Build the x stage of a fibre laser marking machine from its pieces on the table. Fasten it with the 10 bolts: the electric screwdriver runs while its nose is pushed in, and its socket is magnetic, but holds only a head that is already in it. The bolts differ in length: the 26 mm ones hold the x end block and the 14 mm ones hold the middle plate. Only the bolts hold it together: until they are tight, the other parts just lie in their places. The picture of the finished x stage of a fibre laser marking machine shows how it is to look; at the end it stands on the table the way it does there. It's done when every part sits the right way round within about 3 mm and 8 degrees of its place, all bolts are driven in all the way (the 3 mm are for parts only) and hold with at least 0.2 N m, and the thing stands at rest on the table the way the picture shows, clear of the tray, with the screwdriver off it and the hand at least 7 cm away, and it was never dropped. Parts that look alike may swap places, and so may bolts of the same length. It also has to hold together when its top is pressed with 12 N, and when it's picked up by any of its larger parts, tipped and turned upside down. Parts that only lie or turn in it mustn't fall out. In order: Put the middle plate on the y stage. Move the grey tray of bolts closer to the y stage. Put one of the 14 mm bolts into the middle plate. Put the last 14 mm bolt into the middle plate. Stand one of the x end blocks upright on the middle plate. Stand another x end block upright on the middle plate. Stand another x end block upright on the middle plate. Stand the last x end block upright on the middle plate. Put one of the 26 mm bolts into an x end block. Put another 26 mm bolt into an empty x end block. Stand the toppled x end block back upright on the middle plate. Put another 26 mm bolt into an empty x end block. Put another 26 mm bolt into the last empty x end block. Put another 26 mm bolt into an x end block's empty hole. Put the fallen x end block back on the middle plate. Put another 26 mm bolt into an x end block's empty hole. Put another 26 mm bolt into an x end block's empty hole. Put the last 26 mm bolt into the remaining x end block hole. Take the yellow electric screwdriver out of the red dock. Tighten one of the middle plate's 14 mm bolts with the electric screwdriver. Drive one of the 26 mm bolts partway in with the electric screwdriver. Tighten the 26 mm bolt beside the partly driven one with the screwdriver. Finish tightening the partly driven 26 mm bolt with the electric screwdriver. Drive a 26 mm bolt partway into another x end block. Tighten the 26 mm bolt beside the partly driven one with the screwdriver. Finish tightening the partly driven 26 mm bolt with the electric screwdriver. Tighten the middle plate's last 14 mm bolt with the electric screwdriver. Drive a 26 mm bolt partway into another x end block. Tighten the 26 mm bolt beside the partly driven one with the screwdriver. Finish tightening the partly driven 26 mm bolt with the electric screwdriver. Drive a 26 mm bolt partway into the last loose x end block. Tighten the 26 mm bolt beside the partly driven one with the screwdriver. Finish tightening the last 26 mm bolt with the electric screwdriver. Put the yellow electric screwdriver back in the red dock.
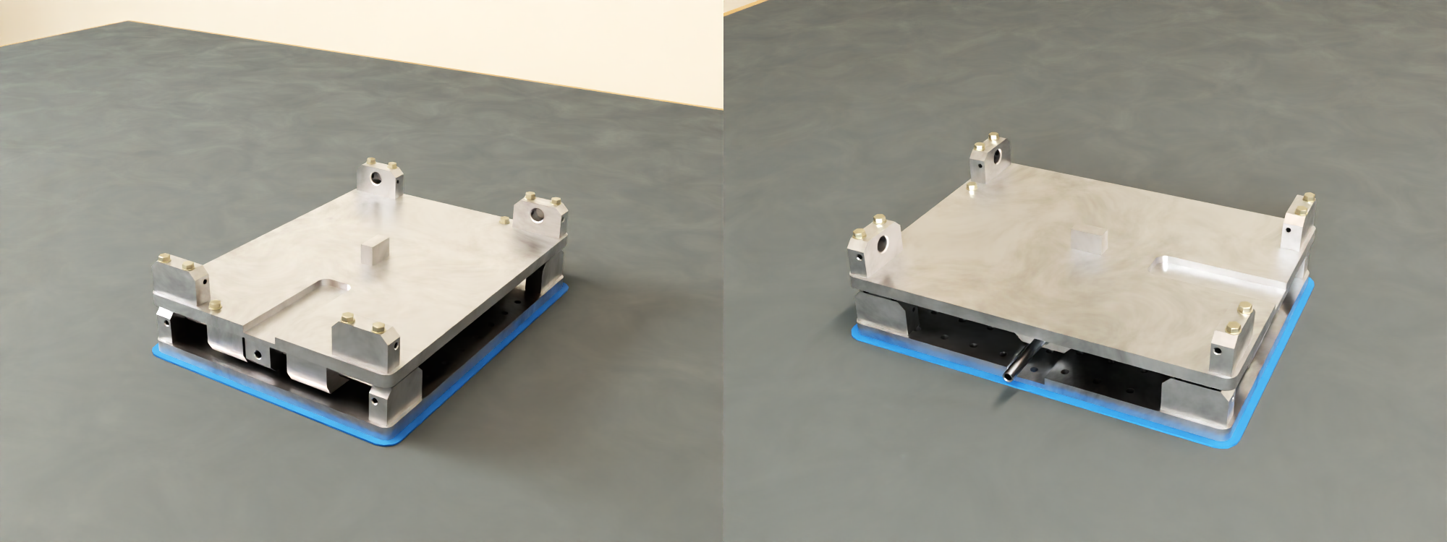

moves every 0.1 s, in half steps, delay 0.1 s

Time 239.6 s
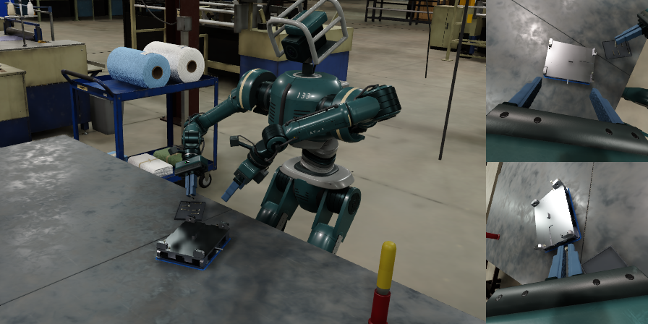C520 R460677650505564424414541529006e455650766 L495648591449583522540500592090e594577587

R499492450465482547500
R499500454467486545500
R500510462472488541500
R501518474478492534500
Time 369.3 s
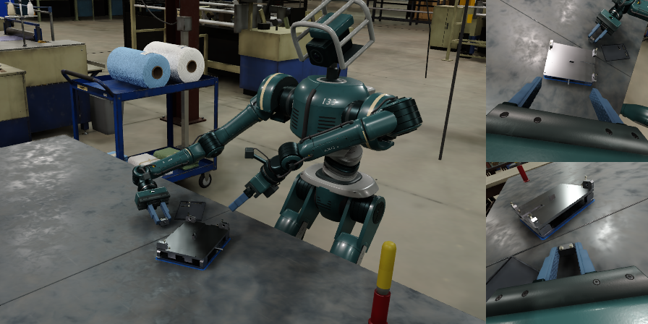C520 R437699643548544424415500447031e472656726 L500653588438574526540500592090e602581569

R500508500
R500506500
R498504500
R498504500
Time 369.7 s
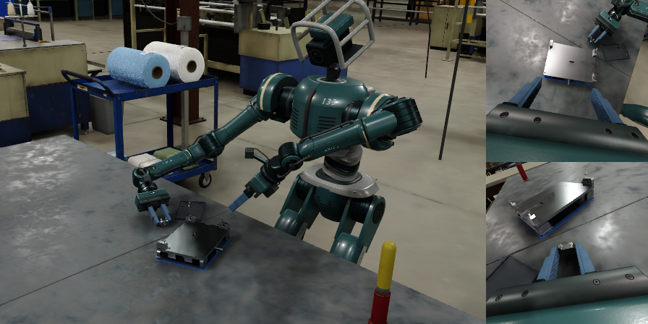C520 R437701643548544424415500447031e473657725 L500653588438574526540500592090e602581569

R500504500
R500506500
R500500500500500500500
hold
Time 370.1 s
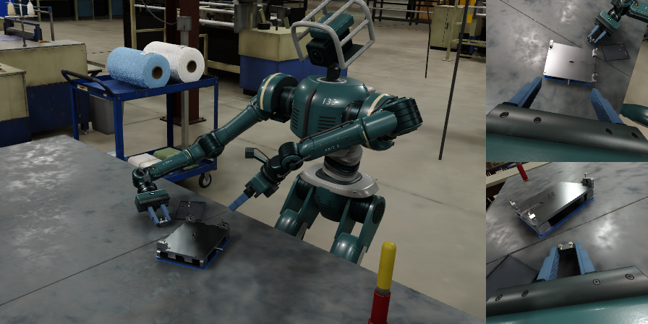C520 R437701643548543424415500447031e472656725 L500653588438574526540500592090e602581569

hold
hold
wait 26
R500500500500500500515
hold
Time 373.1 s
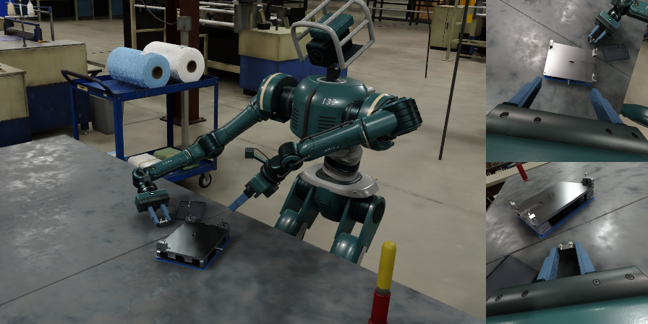C520 R437701643548544424415500447031e472657725 L500653588438574527540500592090e602581569

hold
hold
hold
R500500500506500505500
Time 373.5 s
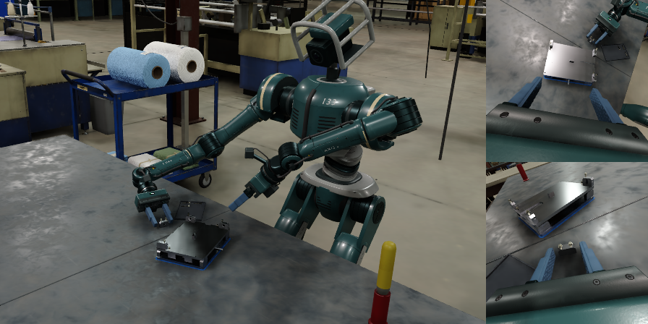C520 R437701643548544424415500447046e472657725 L500653588438574527540500592090e602581569

R498500500515498510500
R498500500526498517500
R500498500538498524500
R500498502547498529500
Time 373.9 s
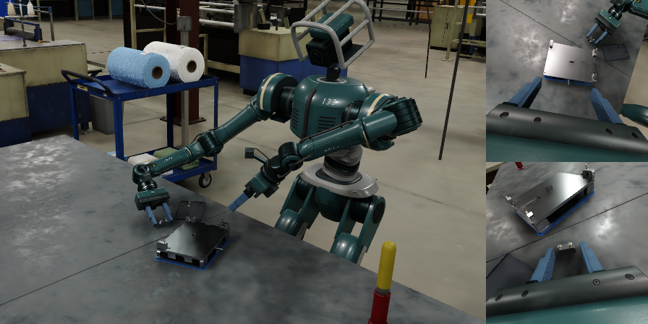C520 R437701643545555430416500446046e471655727 L500653588438574527540500592090e602581569

R498500502549500531500
R498498500549500531500
R500498502551500531500
R500498502551500533500
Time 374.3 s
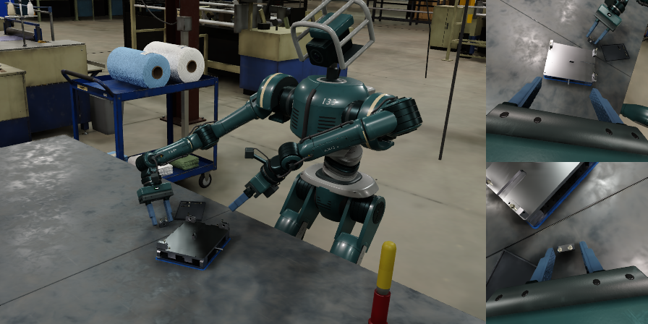C520 R437700644529585456416500446046e466648728 L500653588438574526540500592090e602581569

R502498500551500531500
R500498500551500531500
R500498500549500531500
R500498500549500531500
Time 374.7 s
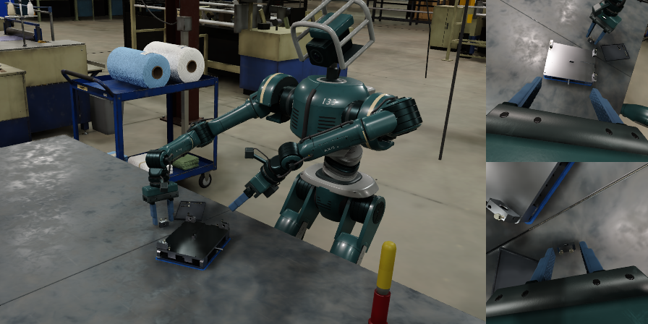C520 R437700644506599492416501446046e463643717 L500653588438574526540500592090e602581569

R500498500549500531500
R502496498540500526500e515498433
R502496498528500519500
R500498500515500510500
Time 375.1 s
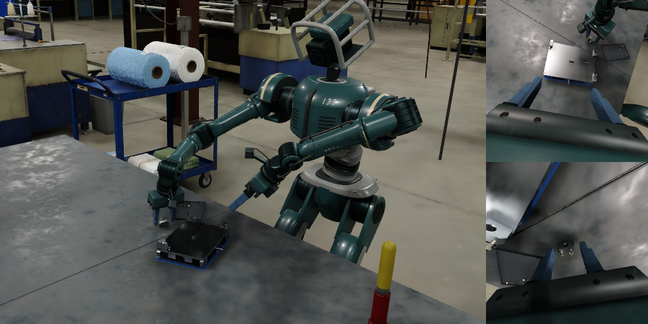C520 R437699644484595526416500446046e465641702 L500653588438574526540500592090e602581569

hold
hold
hold
hold
hold
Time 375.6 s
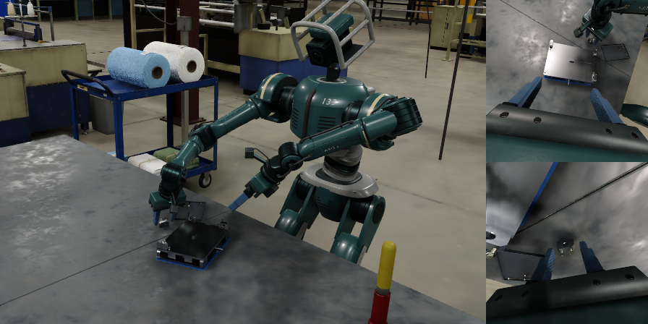C520 R437698644480593532416500447046e466641699 L500653588438574527540500592090e602581569

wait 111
R500502500
R502504502
R502508502
R500510502
R500512502
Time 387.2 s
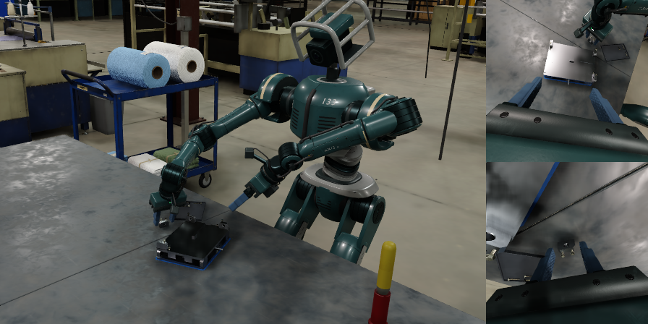C520 R437699644480593532415500447046e466641699 L500653588438574527540500592090e602581569

R500508502
R498506502500498500473
hold
R500500500500500500500
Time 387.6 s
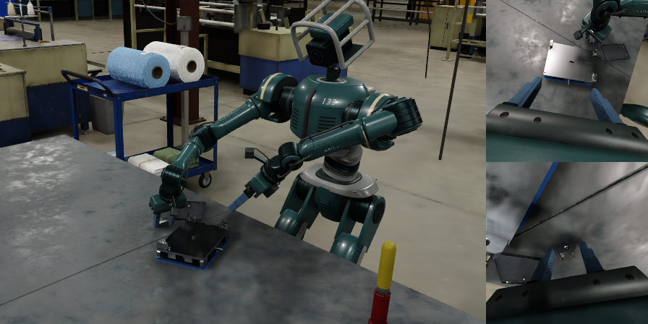C520 R437701644480593532416500446044e466642699 L500653588438574527540500592090e602581569

hold
hold
R500500500
hold
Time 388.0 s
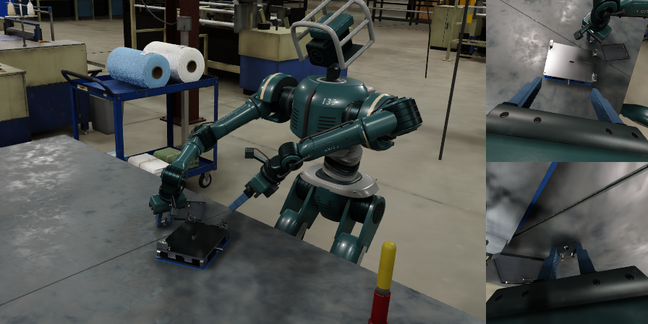C520 R437701644480593532416500446031e466642699 L500653588438574527540500592090e602581569

hold
R500502500
hold
hold
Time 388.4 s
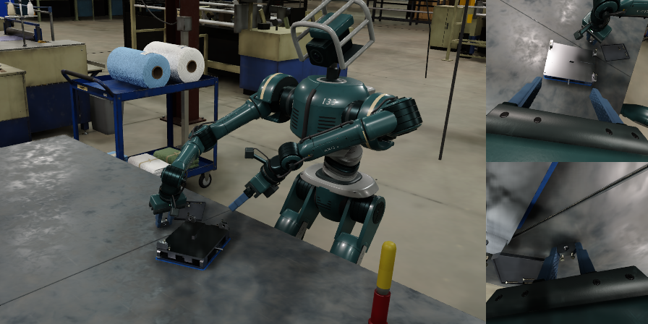C520 R437701644480593532416500446031e466642699 L500653588438574527540500592090e602581569

R500502500
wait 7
R500498500
R500492500
R500480498500498500500
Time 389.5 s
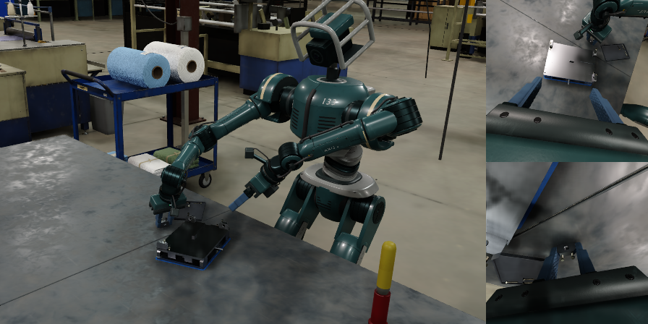C520 R437701644480593532416500446031e466642699 L500653588438574527540500592090e602581569

R500472496500492498500
R505466490499484494500
R510462481497476492500
R513460471497466490500
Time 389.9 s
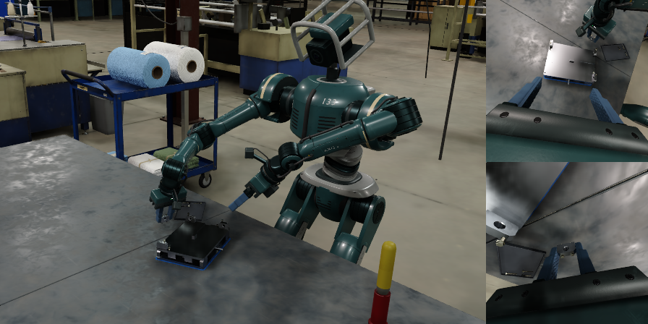C520 R437695643480594529421502439031e465640700 L500653588438574527540500592090e602581569

R518464466495458487500
R522470458495454487500
R525476454495454489500
R527480450495454491500
